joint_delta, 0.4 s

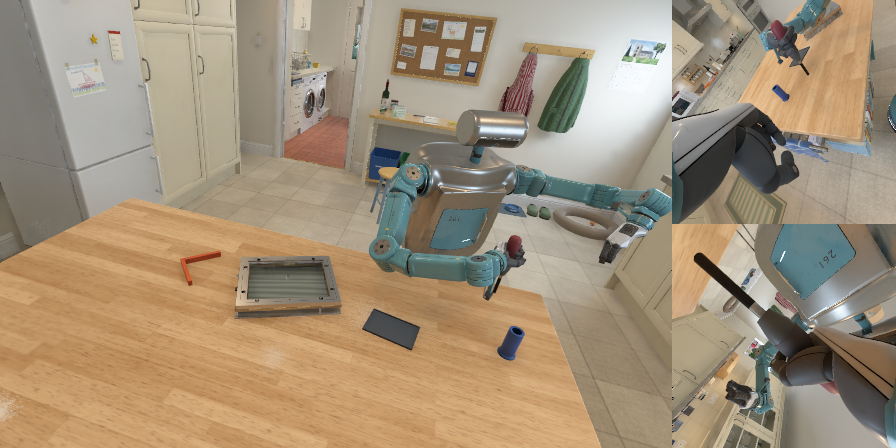R joints 65 31 -45 93 -38 70 22, 494 -1 985, 25 97 2, -97 25 6, 0, tips 35 64 102, 20 36 69, 5 35 69. L joints 98 64 -64 100 111 -79 -34, 522 270 958, 0 0 -100, -34 94 0, 4, tips 18 -33 106, 18 -61 108, 7 -43 74. Torso joints 171. Base. Camera 1152 -821 1501, -83 27 -48, 25 96 10

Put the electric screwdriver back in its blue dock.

R502501499502499499505500t500501499i502510487m500509490 L500500500500499499501501t500500500i500500500m500500500 B499499499
